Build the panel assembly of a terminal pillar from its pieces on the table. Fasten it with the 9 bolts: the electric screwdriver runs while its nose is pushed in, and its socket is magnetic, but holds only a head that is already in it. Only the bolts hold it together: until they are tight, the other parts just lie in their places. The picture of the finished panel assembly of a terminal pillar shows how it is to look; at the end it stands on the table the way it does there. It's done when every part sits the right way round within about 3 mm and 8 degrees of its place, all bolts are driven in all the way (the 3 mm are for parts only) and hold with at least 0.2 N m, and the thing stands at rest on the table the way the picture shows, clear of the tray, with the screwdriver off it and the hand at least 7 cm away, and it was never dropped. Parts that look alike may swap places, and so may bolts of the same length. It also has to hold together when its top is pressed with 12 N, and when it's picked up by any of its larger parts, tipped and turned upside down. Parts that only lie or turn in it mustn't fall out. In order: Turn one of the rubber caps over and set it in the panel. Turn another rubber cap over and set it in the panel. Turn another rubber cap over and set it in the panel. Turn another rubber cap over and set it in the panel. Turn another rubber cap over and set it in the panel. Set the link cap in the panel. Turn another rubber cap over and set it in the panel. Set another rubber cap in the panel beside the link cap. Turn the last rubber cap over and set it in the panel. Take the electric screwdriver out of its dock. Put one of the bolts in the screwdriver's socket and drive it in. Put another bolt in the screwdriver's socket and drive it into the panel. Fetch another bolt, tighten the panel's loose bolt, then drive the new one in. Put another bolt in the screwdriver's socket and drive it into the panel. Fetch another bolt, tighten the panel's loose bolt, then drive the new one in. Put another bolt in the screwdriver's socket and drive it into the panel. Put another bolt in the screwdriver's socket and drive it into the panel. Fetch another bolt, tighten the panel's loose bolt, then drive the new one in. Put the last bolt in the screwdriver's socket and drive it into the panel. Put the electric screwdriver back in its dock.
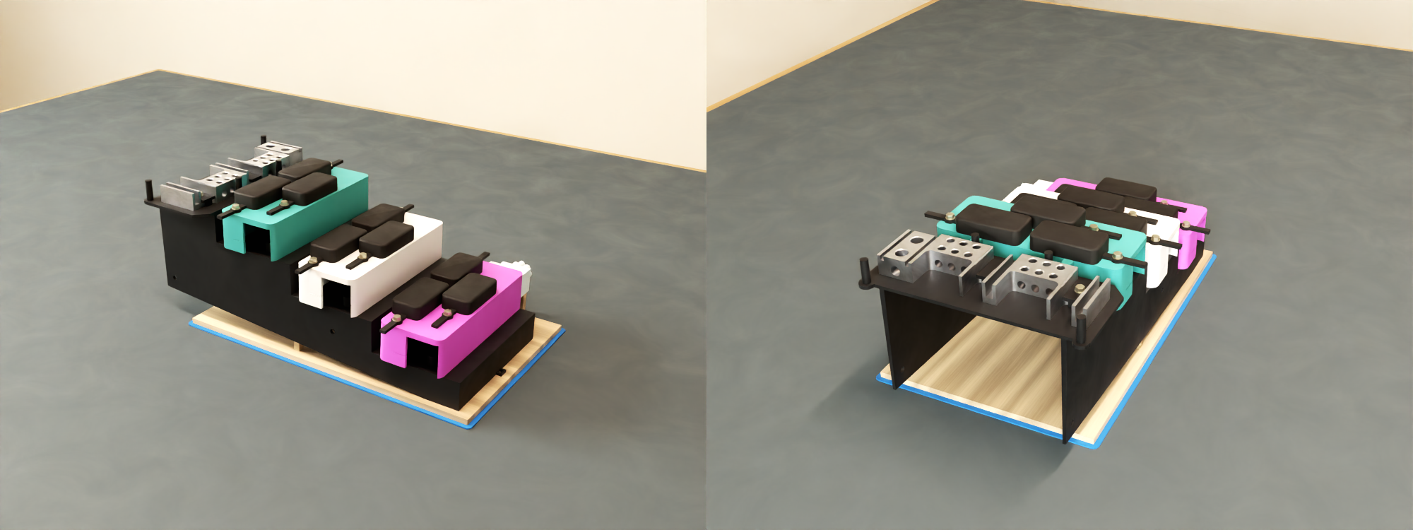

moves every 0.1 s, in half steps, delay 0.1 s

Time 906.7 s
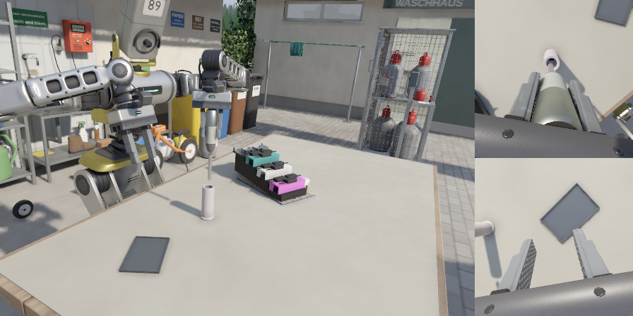C519 R447574444529594484450500413045e366542431 L485568484501599483400501497034e502532561

L498510498498500500500
L496520501
L496528503
L497536505
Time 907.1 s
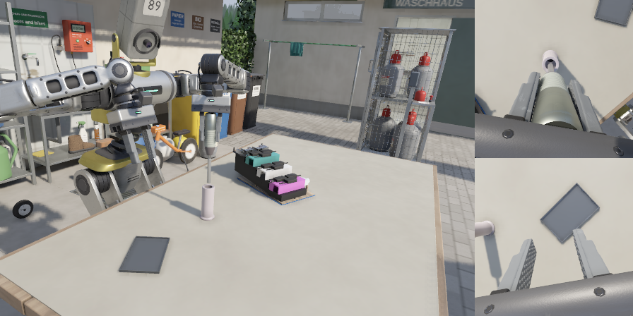C519 R447574444529594484450500413045e366542431 L484571484501598482400501498034e503533561

L496540503
L500546500
L500554498
L500558498
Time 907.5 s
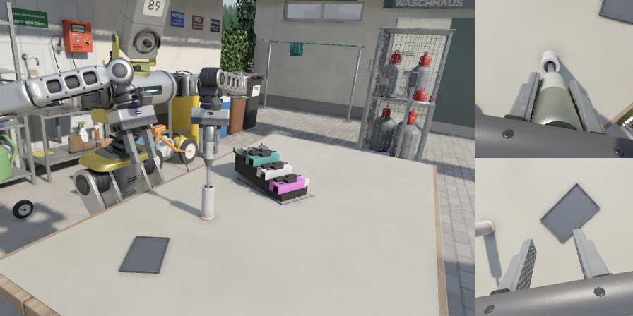C519 R447574444529594484450500413045e366542431 L484581485501598482400501497034e504538562

L498560498
L498554500
L498546500
L500532500
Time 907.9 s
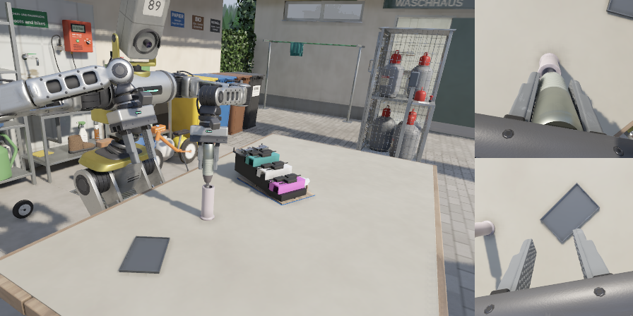C519 R447574444529594484450500413045e366542431 L484594484501598482400501498034e504545563

L502518500
L502512500
L502516500
L504518499
